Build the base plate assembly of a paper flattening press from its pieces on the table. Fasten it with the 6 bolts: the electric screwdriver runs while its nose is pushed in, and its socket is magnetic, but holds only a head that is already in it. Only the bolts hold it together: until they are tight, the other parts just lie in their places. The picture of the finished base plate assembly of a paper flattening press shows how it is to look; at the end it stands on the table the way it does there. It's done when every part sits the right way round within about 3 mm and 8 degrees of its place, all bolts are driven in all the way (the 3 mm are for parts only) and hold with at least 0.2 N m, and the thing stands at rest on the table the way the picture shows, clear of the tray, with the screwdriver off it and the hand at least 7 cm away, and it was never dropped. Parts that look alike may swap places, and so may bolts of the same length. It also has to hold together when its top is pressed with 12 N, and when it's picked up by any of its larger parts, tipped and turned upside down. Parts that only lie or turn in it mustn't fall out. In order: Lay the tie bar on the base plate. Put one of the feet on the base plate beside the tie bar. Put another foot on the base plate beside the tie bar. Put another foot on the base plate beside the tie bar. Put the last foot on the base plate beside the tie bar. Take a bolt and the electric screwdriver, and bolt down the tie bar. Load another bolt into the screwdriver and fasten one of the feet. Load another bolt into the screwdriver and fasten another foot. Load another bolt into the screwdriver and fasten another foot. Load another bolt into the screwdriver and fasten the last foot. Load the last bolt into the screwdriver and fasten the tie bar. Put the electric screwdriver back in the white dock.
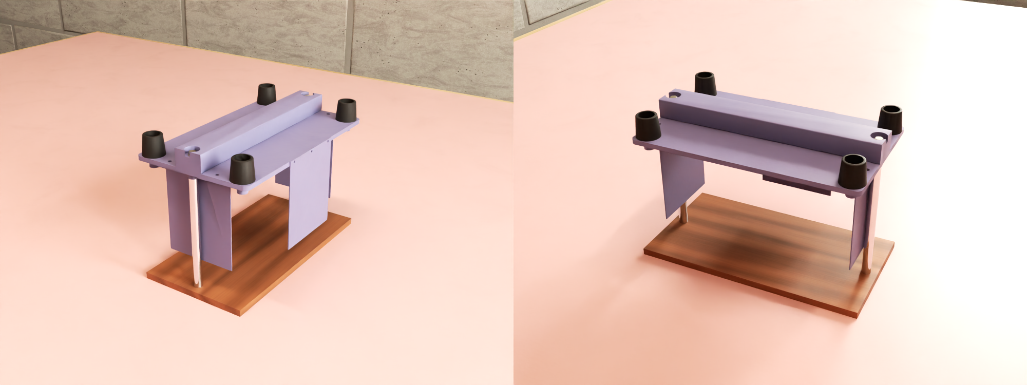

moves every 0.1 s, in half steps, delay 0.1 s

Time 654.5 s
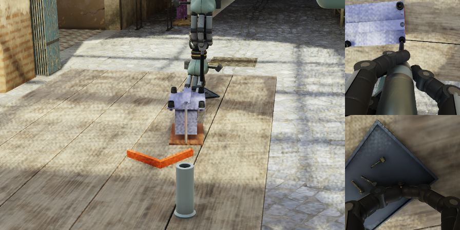C517 R520646779499600497463496407000t500492628i523594636m500505630r477590639e579526779 L519578686498600498519502598024t500518644i523501645m500476646r477503643e518473620

L500508497
L500506497
L501502499
L501500499
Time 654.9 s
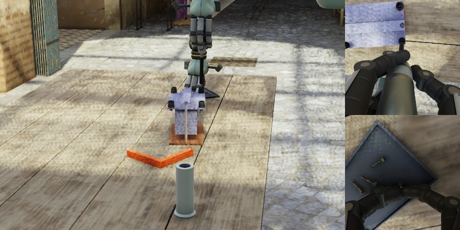C517 R520646779499600497463496407000t500492628i523594636m500505630r477590639e579526779 L519580686498600499519502598024t500518644i523501645m500476646r477503643e518474620

hold
hold
hold
hold
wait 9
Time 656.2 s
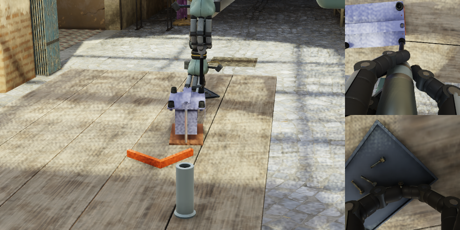C517 R520646779499600497463496407000t500492628i523594636m500505630r477590639e579526779 L519580686498600498519502598024t500518644i523501645m500476646r477503643e518474621

hold
hold
hold
Lr500500501
hold
hold
Lr500501499
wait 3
Rm500496498
hold
hold
L503496497
L506498497
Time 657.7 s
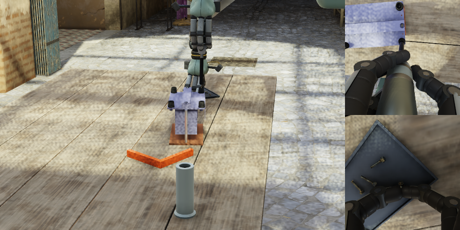C517 R520646779499600497463496407000t500492628i523594636m500505630r477590639e579526779 L519580686498600498519502598024t500518644i523501645m500476646r477503643e518474621

L504500496
L503502497
L501502499
R501498499500500500500 L503496497
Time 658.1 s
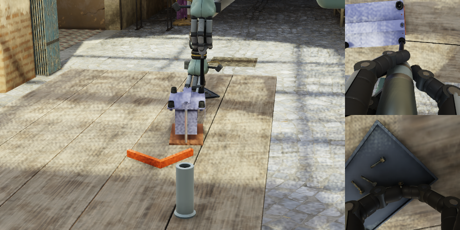C517 R520646779499600497463496407000t500492628i523594636m500505630r477590639e579526779 L519581686498600499519502598024t500518644i523501645m500476646r477503643e518474621

hold
hold
hold
hold
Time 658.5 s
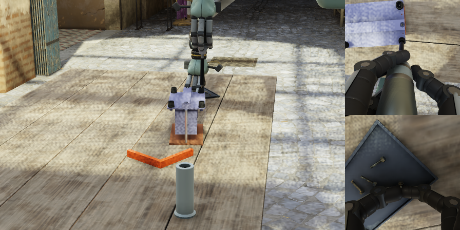C517 R520646779499600496463496407000t500492628i523594636m500505630r477590639e579526779 L519580686498600498519502598024t500518644i523501645m500476646r477503643e518474620

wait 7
Lr500499500
hold
hold
Lr500501500
hold
hold
hold
hold
hold
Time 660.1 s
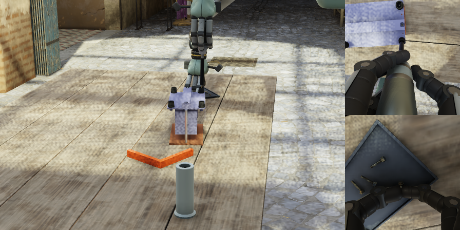C517 R520646779499600496463496407000t500492628i523594636m500505630r477590639e579526779 L519580686498600498519502598024t500518644i523501645m500476646r477503643e518474620

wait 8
L500496497
L500494497
L500494497
hold
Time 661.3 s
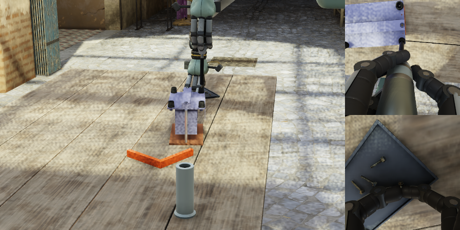C517 R520646779499600496463496407000t500492628i523594636m500505630r477590639e579526779 L519580686498600498519502598024t500518644i523501645m500476646r477503643e518474620

L501496496
hold
hold
hold
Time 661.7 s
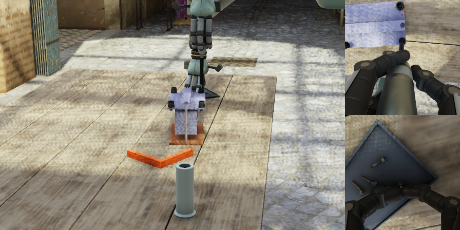C517 R520646779499600496463496407000t500492628i523594636m500505630r477590639e579526779 L519580686498600498519502598024t500518644i523501645m500476646r477503643e518474620

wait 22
L501498499
hold
L501500499
L501502499
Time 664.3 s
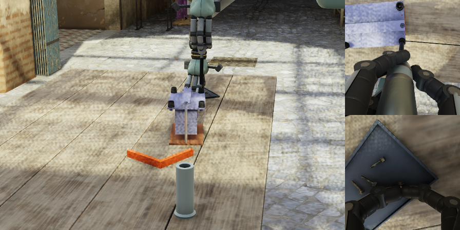C517 R520646779499600496463496407000t500492628i523594636m500505630r477590639e579526779 L519580686498600498519502598024t500518644i523501645m500476646r477503643e518474620

L504502498
L504502498
L503502497
L500502497
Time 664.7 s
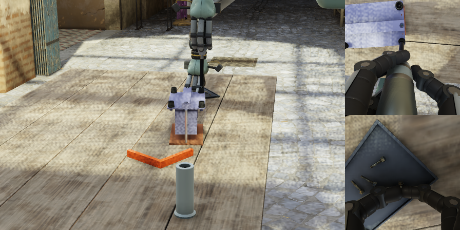C517 R520646779499600496463496407000t500492628i523594636m500505630r477590639e579526779 L519581686498600498519502598024t500518644i523501645m500476646r477503643e518475621

hold
L503500497
L504500498
L504502498
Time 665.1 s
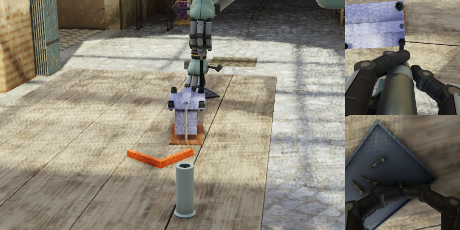C517 R520646779499600496463496407000t500492628i523594636m500505630r477590639e579526779 L519582686498600498519502598024t500518644i523501645m500476646r477503643e517475621

L503502497
L503504497
hold
L503496497
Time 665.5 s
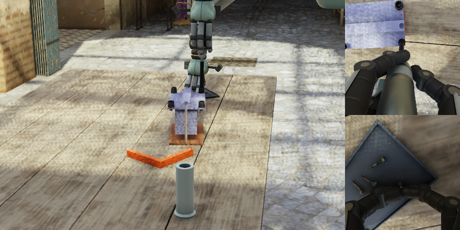C517 R520646779499600496463496407000t500492628i523594636m500505630r477590639e579526779 L519583686498600498519502598024t500518644i523501645m500476646r477503643e517476621

R501498499500500500500
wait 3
Li500499500
hold
hold
Li500501500
hold
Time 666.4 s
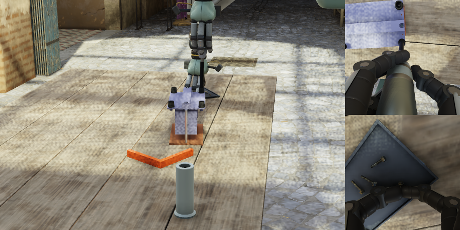C517 R520646779499600496463496407000t500492628i523594636m500505630r477590639e579526779 L519583686498600498519502598024t500518644i523501645m500476646r477503643e517476621

hold
hold
Li500499500
hold
hold
Li500501500
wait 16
L501500499
L503504497
L503508497
L503508497
L503506497
L503506497
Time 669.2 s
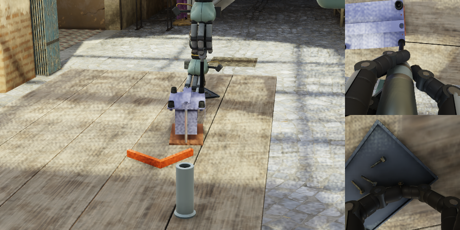C517 R520646779499600496463496407000t500492628i523594636m500505630r477590639e579526779 L519584686498600498519502598024t500518644i523501645m500476646r477503643e517477622

hold
L503506497
L503508497
hold
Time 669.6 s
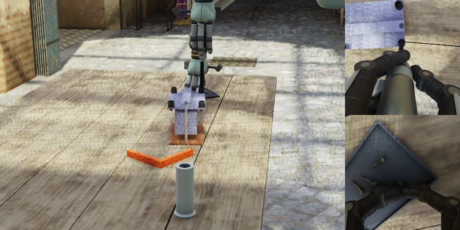C517 R520646779499600496463496407000t500492628i523594636m500505630r477590639e579526779 L519584687498600498519502598024t500518644i523501645m500476646r477503643e517477622

hold
L503506494
hold
L504506496
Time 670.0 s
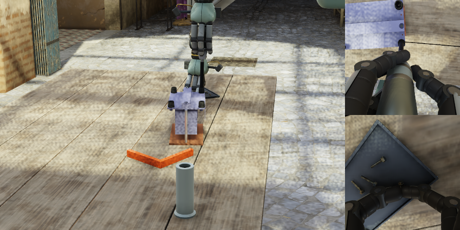C517 R520646779499600496463496407000t500492628i523594636m500505630r477590639e579526779 L519584686498600498519502598024t500518644i523501645m500476646r477503643e517477622

L504508496
L506508497
hold
L504506498
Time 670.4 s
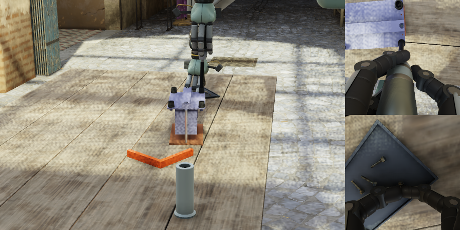C517 R520646779499600496463496407000t500492628i523594636m500505630r477590639e579526779 L520585686498600499519502598024t500518644i523501645m500476646r477503643e517477622

L503508500
hold
hold
L500506497
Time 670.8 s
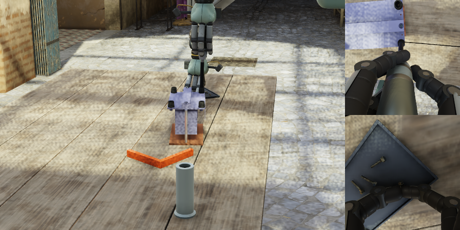C517 R520646779499600496463496407000t500492628i523594636m500505630r477590639e579526779 L519585687498600498519502598024t500518644i523501645m500476646r477503643e517477622

L500508497
L501508496
hold
L501506493
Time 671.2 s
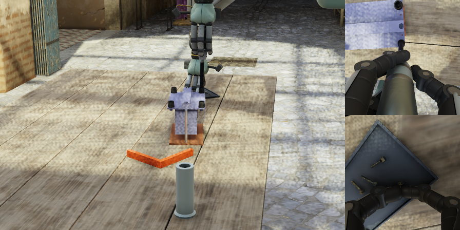C517 R520646779499600496463496407000t500492628i523594636m500505630r477590639e579526779 L519585687498600498519502598024t500518644i523501645m500476646r477503643e517477622

L503508494
L503508494
hold
L503508497
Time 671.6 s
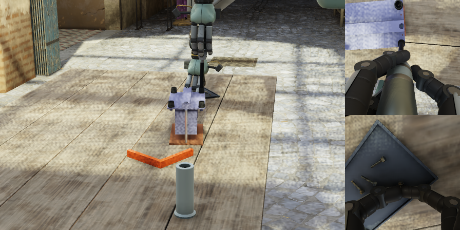C517 R520646779499600496463496407000t500492628i523594636m500505630r477590639e579526779 L519585686498600499519502598024t500518644i523501645m500476646r477503643e517477622

hold
hold
hold
hold
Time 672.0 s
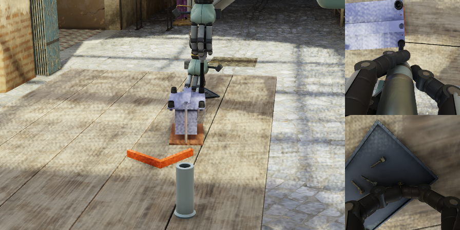C517 R520646779499600496463496407000t500492628i523594636m500505630r477590639e579526779 L519585687498600498519502598024t500518644i523501645m500476646r477503643e517477622

hold
Le481558488
hold
hold
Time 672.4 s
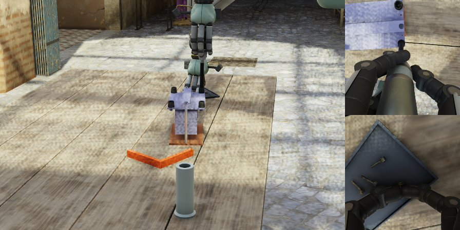C517 R520646780499600496463496407000t500492628i523594636m500505630r477590639e579525779 L519585687498600498519502598024t500518644i523501645m500476646r477503643e515484620

L503508497
hold
hold
Li500501499
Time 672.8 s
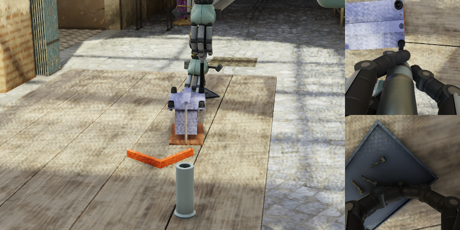C517 R520646779498600496463496407000t500492628i523594636m500505630r477590639e579525779 L519586687498600498519502598024t500518644i523501645m500476646r477503643e515484620

hold
L503508497
hold
hold
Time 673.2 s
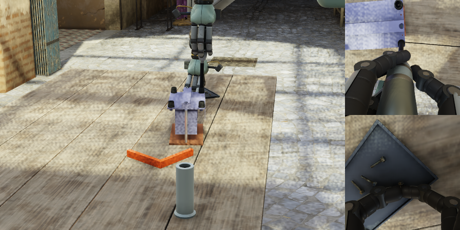C517 R520646779499600496463496407000t500492628i523594636m500505630r477590639e579525779 L519586687498600498519502598024t500518644i523501645m500476646r477503643e515484620

Li500499500
L504508496
hold
Li500501500
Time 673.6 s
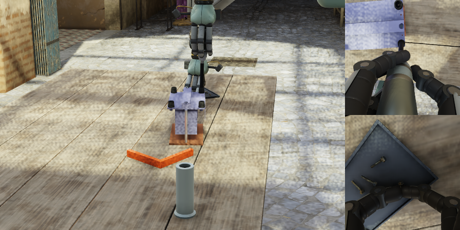C517 R520646779499600496463496407000t500492628i523594636m500505630r477590639e579525779 L519586687498600498519502598024t500518644i523501644m500476646r477503643e515484620

L503508497
hold
hold
hold
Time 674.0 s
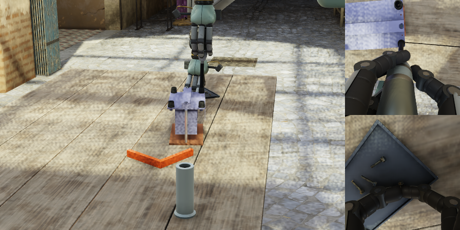C517 R520646779499600496463496407000t500492628i523594636m500505630r477590639e579525779 L519586687498600498519502598024t500518644i523501645m500476646r477503643e515484620

R501494499 L503508497
R503488497
R501478496500502503500
R500468492499508504500 L504508496
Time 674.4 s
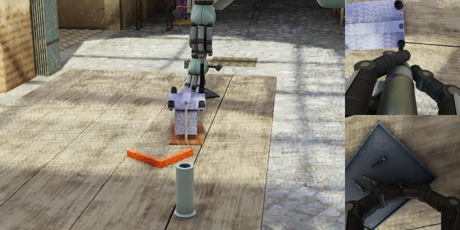C517 R520644779498600496463496407000t500492628i523594636m500505630r477589639e580524780 L519586687498600498519502598024t500518644i523501645m500476646r477503643e515484620

R502466483495518509500
R503468467488530516500 L504508496r500499500
R503468453480542522500 Li500499500
R499466442471554528500
